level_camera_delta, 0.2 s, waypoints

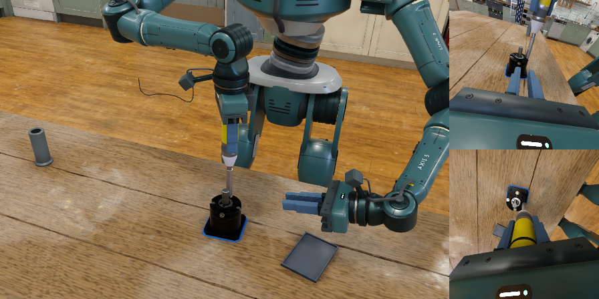R 16 469 747, 1 100 0, -14 0 99, 34. L 141 570 681, -91 20 37, 38 0 93, 16. Base. Camera 676, 1 55 84, 100 -1 0

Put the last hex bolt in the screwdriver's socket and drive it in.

R500500500500500499489 L501501500500499499500 B499501500
